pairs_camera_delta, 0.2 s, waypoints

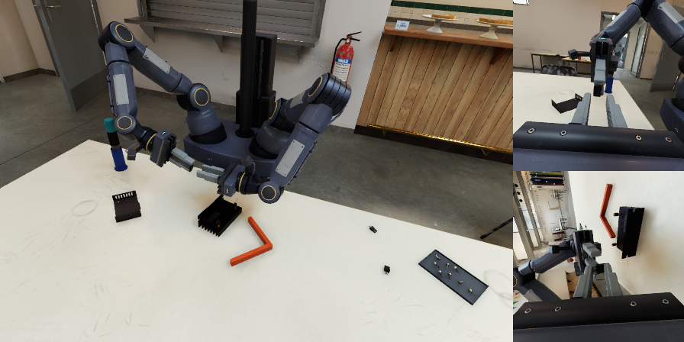R -213 -21 883, 85 52 -1, -40 67 62, 18. L -167 1 879, -94 -25 22, 32 -53 79, 24. Base. Camera 1420, 6 -82 -57

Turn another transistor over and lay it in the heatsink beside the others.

R: position x=-9 y=+15 z=+8 rotation rx=+8.3 ry=-8.1 rz=+14.7 grip=-4 | L: position x=+77 y=+20 z=-12 rotation rx=-5.7 ry=+9.4 rz=-14.2
